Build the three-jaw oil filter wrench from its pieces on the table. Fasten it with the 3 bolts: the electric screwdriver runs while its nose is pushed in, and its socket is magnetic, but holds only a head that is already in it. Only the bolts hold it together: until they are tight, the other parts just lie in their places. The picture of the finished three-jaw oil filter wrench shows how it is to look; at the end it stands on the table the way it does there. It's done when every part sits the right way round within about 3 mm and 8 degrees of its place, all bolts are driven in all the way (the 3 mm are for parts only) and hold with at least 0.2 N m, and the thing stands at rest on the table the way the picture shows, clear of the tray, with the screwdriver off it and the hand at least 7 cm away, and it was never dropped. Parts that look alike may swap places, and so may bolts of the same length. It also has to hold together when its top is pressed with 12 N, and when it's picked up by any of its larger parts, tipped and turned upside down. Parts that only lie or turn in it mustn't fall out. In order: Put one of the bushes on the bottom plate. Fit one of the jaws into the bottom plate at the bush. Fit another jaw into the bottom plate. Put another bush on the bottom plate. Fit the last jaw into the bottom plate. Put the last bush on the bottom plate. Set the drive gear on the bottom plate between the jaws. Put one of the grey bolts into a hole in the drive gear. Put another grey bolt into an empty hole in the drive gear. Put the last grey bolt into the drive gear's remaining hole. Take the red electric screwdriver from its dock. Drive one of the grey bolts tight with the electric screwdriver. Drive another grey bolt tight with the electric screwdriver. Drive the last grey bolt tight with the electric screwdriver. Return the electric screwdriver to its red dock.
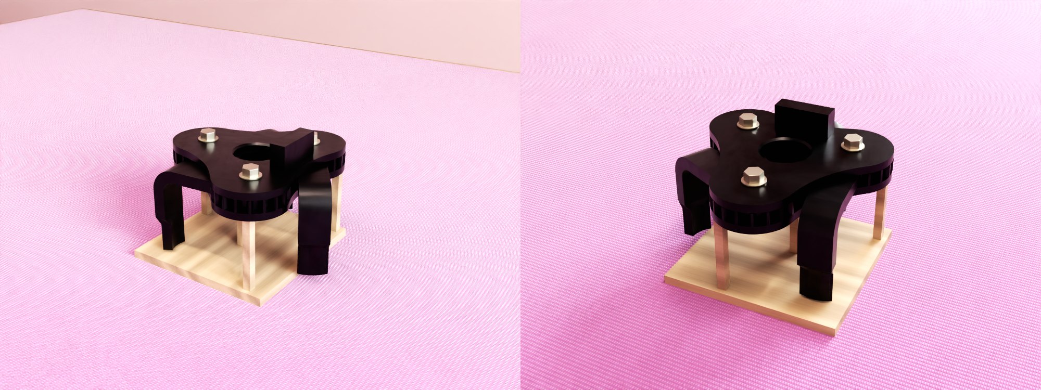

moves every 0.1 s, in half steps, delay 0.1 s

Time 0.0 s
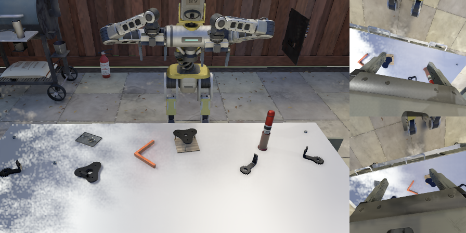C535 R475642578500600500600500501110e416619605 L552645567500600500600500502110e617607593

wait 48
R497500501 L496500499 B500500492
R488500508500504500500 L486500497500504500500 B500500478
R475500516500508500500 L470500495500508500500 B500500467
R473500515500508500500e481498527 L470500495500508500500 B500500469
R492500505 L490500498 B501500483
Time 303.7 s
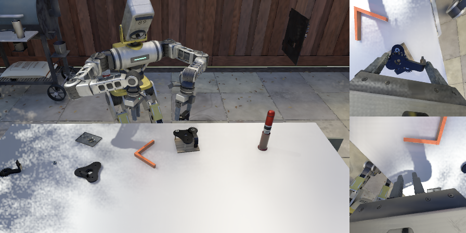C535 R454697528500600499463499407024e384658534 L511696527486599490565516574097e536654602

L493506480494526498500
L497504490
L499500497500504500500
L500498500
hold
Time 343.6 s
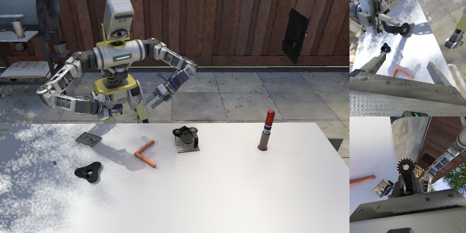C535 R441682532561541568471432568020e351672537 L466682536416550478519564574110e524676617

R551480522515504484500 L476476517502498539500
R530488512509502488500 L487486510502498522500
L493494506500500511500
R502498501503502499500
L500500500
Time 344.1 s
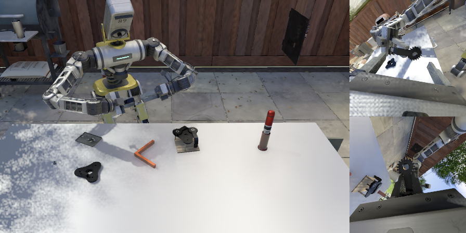C535 R451679537566528570465430562020e354675537 L462677540406527477500565576110e524683620

R500500500500500500500
hold
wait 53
L498500499
L490502498
L479506494
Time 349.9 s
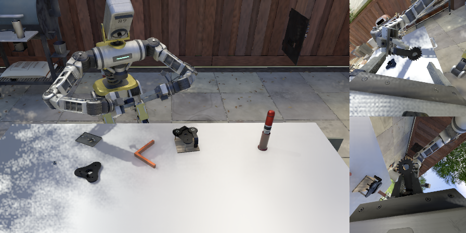C535 R451679537566528569465429562020e354675537 L461677540406527478501565576110e524683620

L469508490501502498500
L464510488
L463508490
L469508492
L474508494
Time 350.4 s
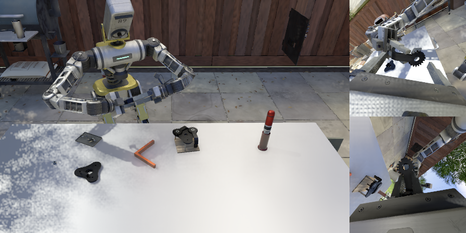C535 R451679537566528569465429562020e354675537 L452680537406528479502565576110e520684616

L478508496
L486504499
hold
hold
L502500501500500500460
L502500501500500500460
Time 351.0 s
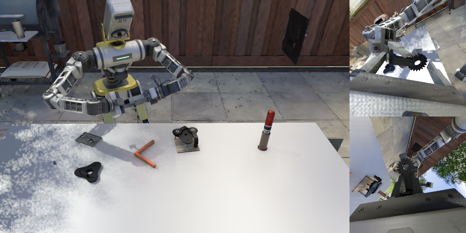C535 R451679537566528569465429562020e354675537 L449681536406528479502565576110e519685615

L500500500500500500460
L501498498500500500490
L501498498500500500490
L500498500500500500490
hold
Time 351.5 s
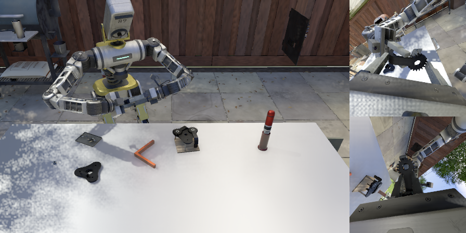C535 R451679537567528569465430562020e354675537 L449681536406528479502565576098e519685615

L500500500
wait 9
R500500500500500500514
R500500500500500500513
hold
R495498496
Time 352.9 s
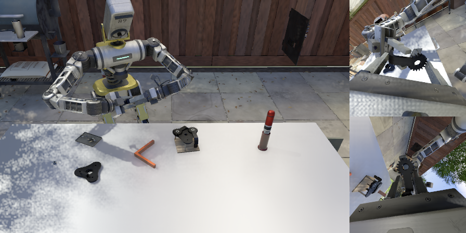C535 R451679537567528569465429562033e354675537 L449681536406528479502565576098e519685615

R487494489
R475490475
R464486465
R460484461
R460482461
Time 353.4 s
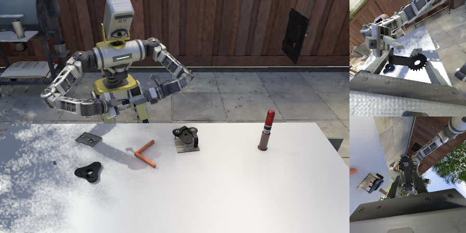C535 R443676529567528569465429562033e352673537 L449681536406528479502565576098e519685615

R460484461
R461486461
R469488469
R480492479
R489494489
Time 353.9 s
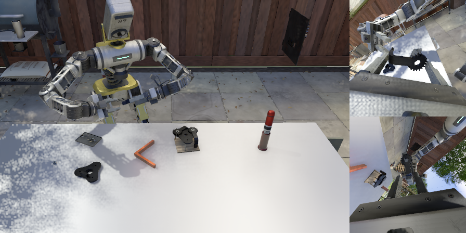C535 R434672520567528569465429562033e352670536 L449681536406528479502565576098e519685615

hold
R500500500
hold
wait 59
R500496500 L500494500
R500484500e502486501 L500482500e501482503
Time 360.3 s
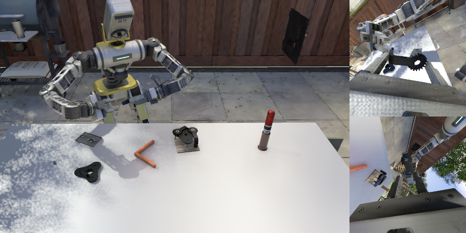C535 R434672520566528569465429562033e352670536 L449680536406528479502565576098e519685615

R500468500e502468501 L500466500e501464503
R500454500e502452501 L502454501e501452503
R500448500e500446500 L502448501e499448502
R500444500e500442500 L500442500e499442502
R499446502e502444501 L497444501e499442504
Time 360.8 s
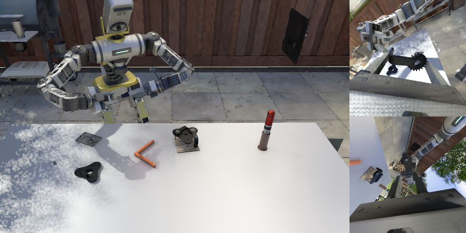C535 R434659520566528569465429562033e352657536 L449668536406528479502565576098e519672615

R500452500e502450501 L500452500e496450505
R500464500e504462501 L500464500e494462504
R500480500 L500480500499500502500
hold
hold
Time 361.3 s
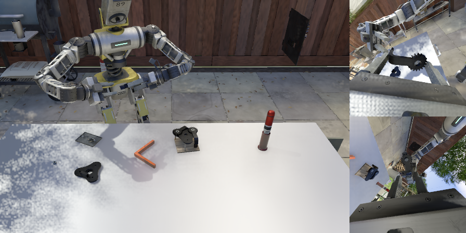C535 R434651520566528569465429562033e352649536 L449660536406527479502565576098e519664615

hold
hold
hold
L500498500
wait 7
R493506497497500503500
R484514492495498507500
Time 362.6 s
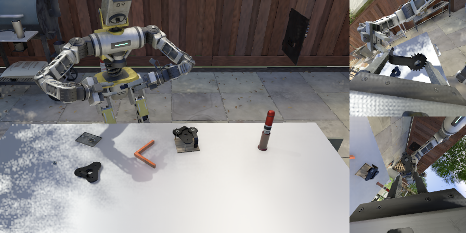C535 R434651520566528569466429562033e352649536 L449660536406527479502565576098e519664615

R470530484489498513500
R456548476481498521500
R441562470476498527500
R432570465473496530500
R431572462471496531500
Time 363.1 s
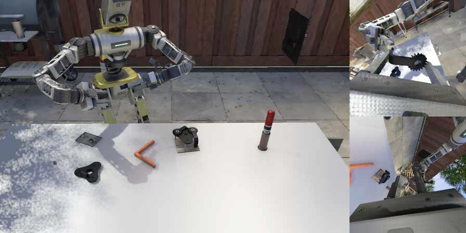C535 R422663514558550564477435572033e349646537 L449660536406527479502565576098e519664615

R431572462471496531500
R428572464472496534500
R426570463472496534500
R427570461472496532500
R427572461472496532500
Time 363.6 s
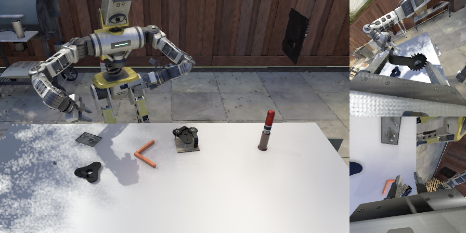C535 R402683503535580549491451587033e345645538 L449660536406527479502565576098e519664615

R427570461472496534500
R425566460472494534500
R426566458472494532500
R427566456472496532500
R425564460472496534500
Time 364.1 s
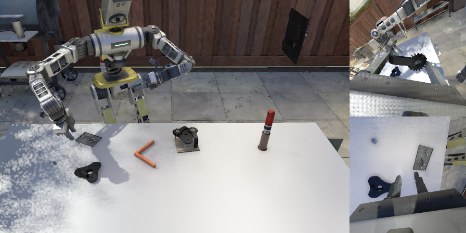C535 R382702492506596526498474596033e341646539 L449660536406527479502565576098e519664615

R428562465472496534500
R433558468473496530500
R440552468477496525500
R456540474484498519500
R474524484490498513500
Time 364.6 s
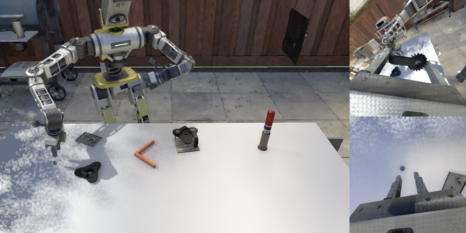C535 R363718482478597503499496600033e339649541 L449660536406527479502565576098e519664615

R488510493495498507500
R494502498
hold
hold
hold
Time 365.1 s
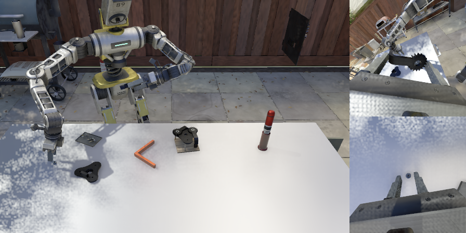C535 R361720481473596500498500600033e339650541 L449660536406527479502565576098e519664615

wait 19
R500506500
R500516500
R500526500498502499500
R501532498
R501530498
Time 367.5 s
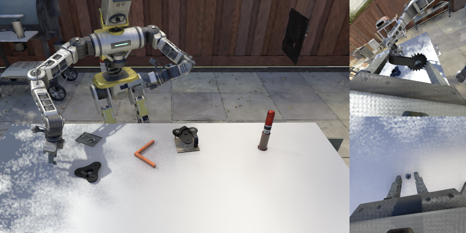C535 R361725480474597499499500600033e340652541 L449660536406527479502565576098e519664615

R500524500
R499514502
hold
R500500500
R498500499499500502467
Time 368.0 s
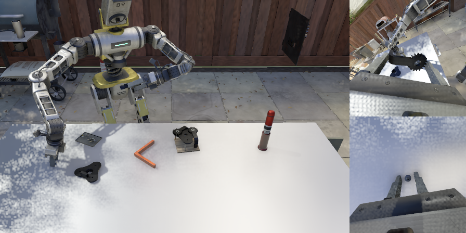C535 R361728481474597499499500600033e341653541 L449660536406527479502565576098e519664615

hold
hold
hold
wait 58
R500494500
R500482500
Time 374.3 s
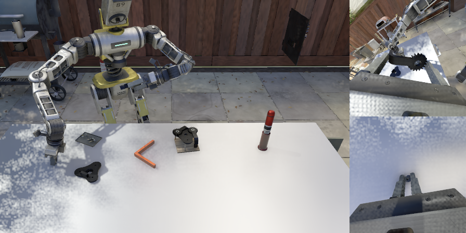C535 R361728480473596499499501600015e341653541 L449660536406527479502565576098e519664615

R499464502
R501446503
R501442503
R501456503
R502474501
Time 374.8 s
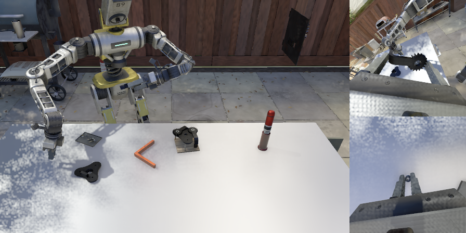C535 R361716481473596499499501600015e338648541 L449660536406527479502565576098e519664615

R500488500
hold
hold
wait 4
B500500501
R505500498500498500500 L504498501500498500500 B500500507
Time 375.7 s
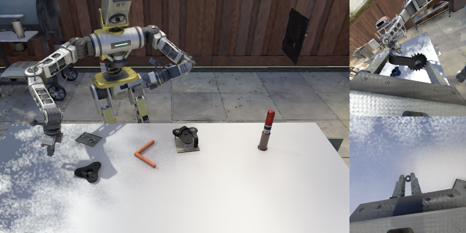C535 R361714481473596499499501600015e338648541 L449660536406527479502565576098e519664615

R520500493500496500500 L513498505500496500500 B500500518
R541500488500494500500 L527500508500494500500 B500500531
R556498488500490500500 L538500513499490502500 B500500542
R558498488500490500500 L538500517499490502500 B500500552
R555500491500490500500 L533498519500492500500 B500500560
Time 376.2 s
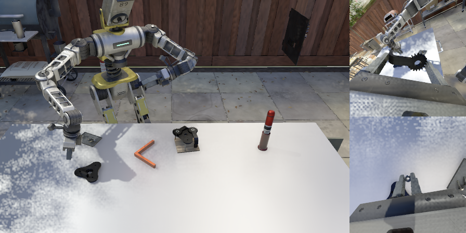C535 R394714474474596494479500598015e361649530 L469660545412527460487565575098e526665636

R551500496498492499500 L528498517500492500500 B500500567
R543500500498494499500e534494496 L524500516500494500500 B500500572
R534498500500494500500 L518500515500496500500 B500500575
R523498501500494500500 L511498511500496500500 B500500576
R512502502 L506500507 B500500575
